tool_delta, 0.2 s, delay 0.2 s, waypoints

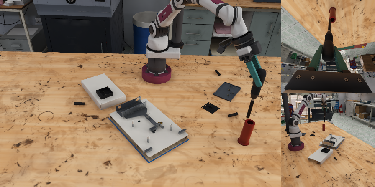R 417 498 754, 48 82 -32, 55 0 84, 37. Camera 815, 0 60 80, 100 0 0

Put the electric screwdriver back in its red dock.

R497516525499499499490
